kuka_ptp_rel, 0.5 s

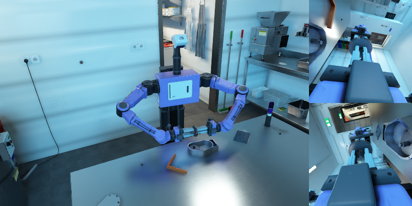R joints 72 54 80 100 22 -52 -18, 473 -40 175, 1 100 0, -1 0 -100, 26. L joints 76 49 76 99 27 -48 -23, 474 4 176, 0 -100 0, 0 0 100, 11. Torso joints 716. Base. Camera 1581 -510 964, -88 18 -43, 22 97 -5

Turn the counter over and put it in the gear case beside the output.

R: PTP_REL {A1 0.50, A2 0.07, A3 -0.35, A4 0.22, A5 -0.32, A6 0.26, A7 0.60}
R: GRIP(41.3)
L: PTP_REL {A1 0.12, A2 0.03, A3 -0.01, A4 0.03, A5 -0.01, A6 0.00, A7 0.10}
L: GRIP(0.1)
